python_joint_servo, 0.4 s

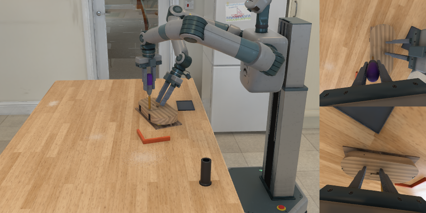R joints 112 15 -127 124 -128 55 -75, 578 -3 831, 50 19 -84, -35 94 0, 50. L joints 118 19 -119 90 -62 72 0, 638 78 943, 0 -2 -100, -87 -50 0, 34. Torso joints 594. Base. Camera 645 1948 1562, -3 -93 -36, -100 4 -1
right.servo_j([1.961, 0.261, -2.209, 2.171, -2.233, 0.965, -1.307])
right.gripper.move(0.050)
left.servo_j([2.054, 0.327, -2.073, 1.567, -1.088, 1.254, 0.003])
left.gripper.move(0.034)
torso.move(0.594)
base.move(0.000, 0.000, 0.000)

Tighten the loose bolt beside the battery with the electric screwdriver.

right.servo_j([1.960, 0.261, -2.210, 2.169, -2.230, 0.962, -1.309])
left.servo_j([2.051, 0.324, -2.080, 1.568, -1.097, 1.253, 0.007])
left.gripper.move(0.024)
